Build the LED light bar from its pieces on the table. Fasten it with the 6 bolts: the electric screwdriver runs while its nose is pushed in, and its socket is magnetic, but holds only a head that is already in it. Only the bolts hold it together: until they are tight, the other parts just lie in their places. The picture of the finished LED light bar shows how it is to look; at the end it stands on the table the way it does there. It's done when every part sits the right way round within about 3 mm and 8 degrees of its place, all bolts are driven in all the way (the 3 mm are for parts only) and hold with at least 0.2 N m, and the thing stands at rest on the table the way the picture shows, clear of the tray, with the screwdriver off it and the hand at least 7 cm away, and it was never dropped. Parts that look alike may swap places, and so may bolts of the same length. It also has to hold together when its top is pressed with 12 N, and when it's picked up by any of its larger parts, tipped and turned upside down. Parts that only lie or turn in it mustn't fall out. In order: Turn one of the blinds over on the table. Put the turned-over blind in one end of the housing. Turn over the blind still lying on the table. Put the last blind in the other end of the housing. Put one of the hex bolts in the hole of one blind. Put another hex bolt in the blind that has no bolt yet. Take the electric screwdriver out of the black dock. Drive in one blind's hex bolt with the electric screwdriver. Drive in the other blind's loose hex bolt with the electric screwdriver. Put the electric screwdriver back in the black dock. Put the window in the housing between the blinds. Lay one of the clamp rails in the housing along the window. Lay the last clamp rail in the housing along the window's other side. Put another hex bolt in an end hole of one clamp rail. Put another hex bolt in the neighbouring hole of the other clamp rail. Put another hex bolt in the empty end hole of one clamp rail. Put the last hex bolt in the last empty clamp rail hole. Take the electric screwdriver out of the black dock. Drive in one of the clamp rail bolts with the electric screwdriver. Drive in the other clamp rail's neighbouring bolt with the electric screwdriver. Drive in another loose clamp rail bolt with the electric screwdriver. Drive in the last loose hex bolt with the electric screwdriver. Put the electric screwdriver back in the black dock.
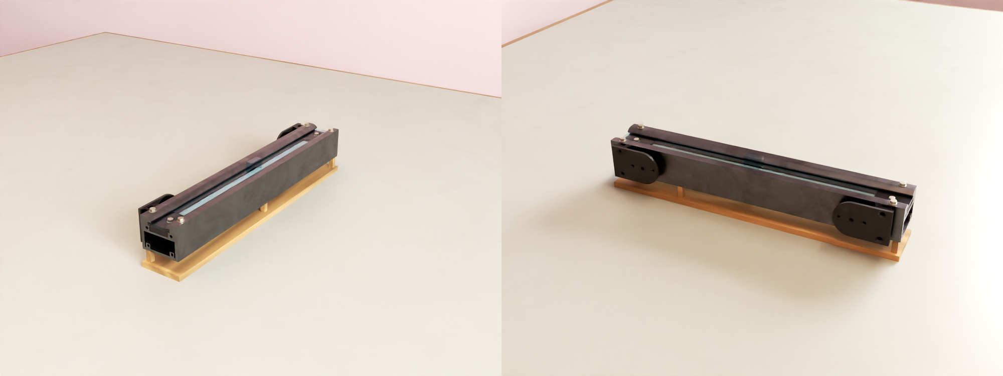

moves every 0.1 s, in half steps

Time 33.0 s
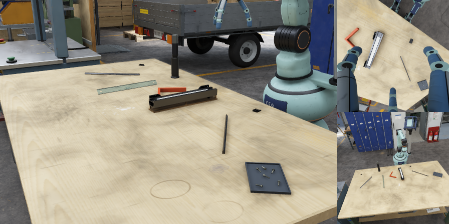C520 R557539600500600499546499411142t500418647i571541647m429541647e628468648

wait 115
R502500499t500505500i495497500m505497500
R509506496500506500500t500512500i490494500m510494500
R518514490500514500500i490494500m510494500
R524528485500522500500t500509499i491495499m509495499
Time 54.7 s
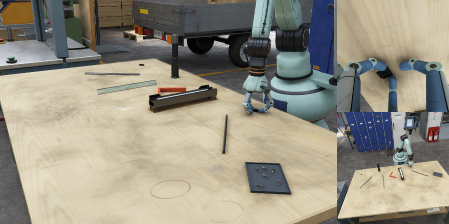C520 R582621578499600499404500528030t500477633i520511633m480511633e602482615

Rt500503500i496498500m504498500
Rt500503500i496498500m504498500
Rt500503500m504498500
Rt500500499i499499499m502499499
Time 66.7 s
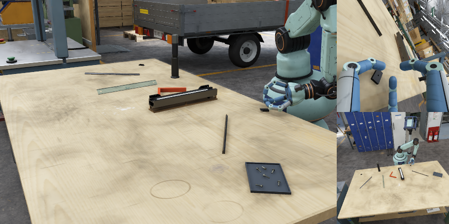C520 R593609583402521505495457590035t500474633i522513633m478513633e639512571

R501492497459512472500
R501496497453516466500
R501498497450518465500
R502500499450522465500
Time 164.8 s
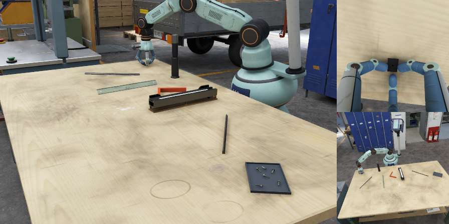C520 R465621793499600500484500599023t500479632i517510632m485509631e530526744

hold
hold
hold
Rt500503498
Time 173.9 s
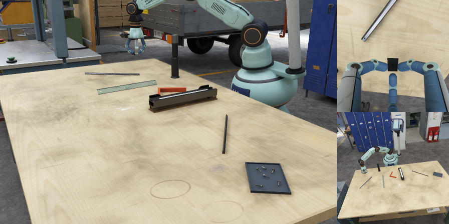C520 R454597755499600500486500599021t500480633i517510633m487507631e531509721

R507470401500502500500
R512474401
R519480403
R529484405499502498500
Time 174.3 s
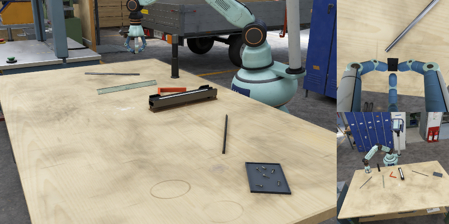C520 R456592736499600500487500599021t500480633i517510633m487507631e536499710

R533488405
R533490405
R538492405498502501500
R544492405
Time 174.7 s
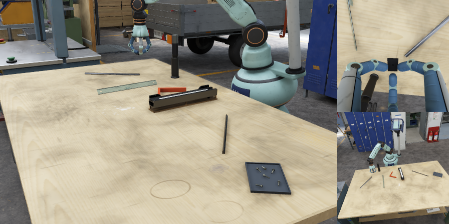C520 R465589712499600500489500599021t500480633i517510633m487507631e544491700

R550494404
R551498406499502498500
R550500409
R547502412
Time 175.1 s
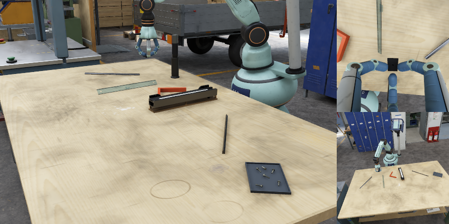C520 R476588692499600500490500600021t500480633i517510633m487507631e553484692

R553504412
R560506411499502498500
R566506415
R569506418
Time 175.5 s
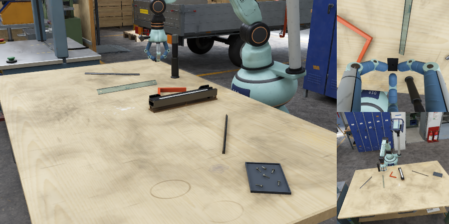C520 R489590672499600500491500600021t500480633i517510633m487507631e561480686

R573508421498502501500
R574510424
R575512431
R576514434499502498500
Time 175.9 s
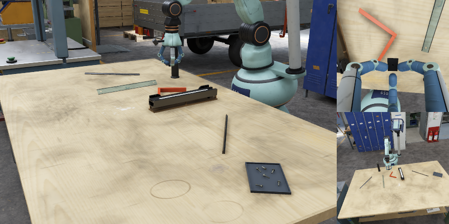C520 R503592658498600500492500600021t500480633i517510633m487507631e569477683

R580516437
R581518441
R582518443497502499500
R580518444
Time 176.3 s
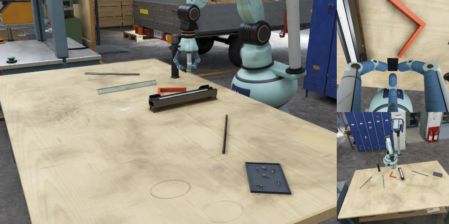C520 R523596643499600500494500600021t500480633i517510633m487507631e575475681

R583520449
R586522456499502498500
R581522465
R573522468
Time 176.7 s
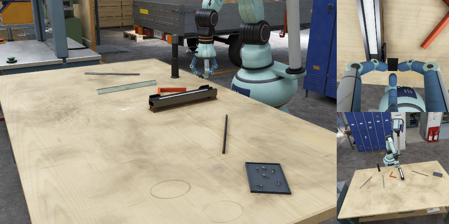C520 R541600633499600500495500600021t500480633i517510633m487507631e578474679

R561518474
R549514481499502498500
R538510486
R528508490
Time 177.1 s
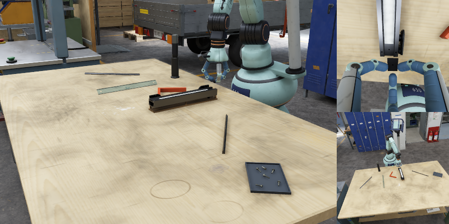C520 R552604629500600499496501600021t500480633i517510633m487507631e580474677

R515504494
hold
R500500500
hold
hold
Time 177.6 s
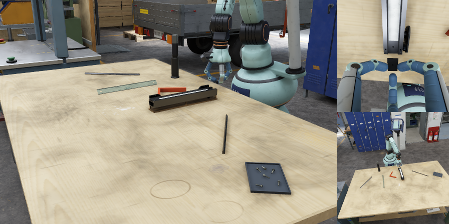C520 R554604628500600499496501600021t500480633i517510633m487507631e580474677

hold
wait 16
R497502499501500502500
R492504497506500504500
R484504494511500506500
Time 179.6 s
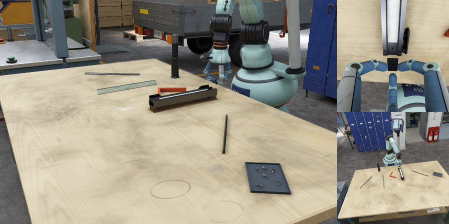C520 R553605628498600502496498600021t500480633i517510633m487507631e579475676

R477506488515502509500
R474510485516502511500
R479514487515500509500
R485512491509500507500
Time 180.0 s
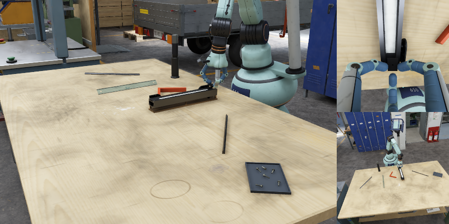C520 R548607625492599513497487599021t500480633i517510633m487507631e576478668

hold
hold
hold
hold
hold
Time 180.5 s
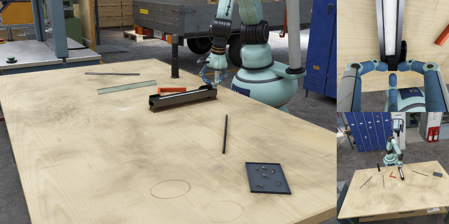C520 R548607625491599513497486599021t500480633i517510633m487507631e576479667

R500504500
R500506500
R500506500
R500506500
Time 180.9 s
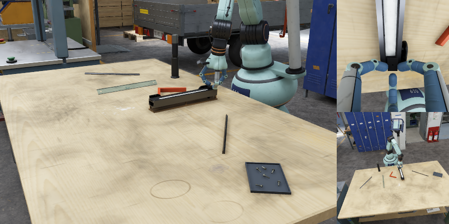C520 R548608625491599513497486599021t500480633i517510633m487507631e576479666

hold
R500500500
hold
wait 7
R502502499
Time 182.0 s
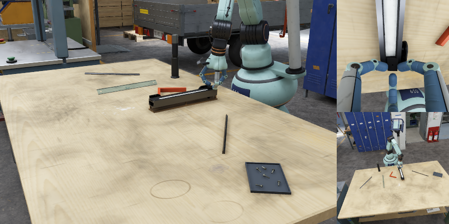C520 R548608625491599513497486599021t500479633i517510632m487507631e575479666

hold
R501502497
R501500497
hold
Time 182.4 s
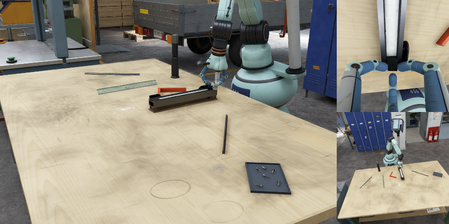C520 R548609624491599514497486599021t500479633i517510632m487507631e575480666

hold
hold
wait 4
Ri498497499
Rt500501500i499499500
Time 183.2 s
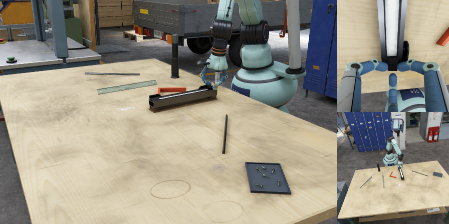C520 R548609624491599513497486599021t500479633i517510632m487507631e575480666

Rt500499500i501500500m499500500
Rt500498500i502501500m498501500
hold
Ri501501500m497502501
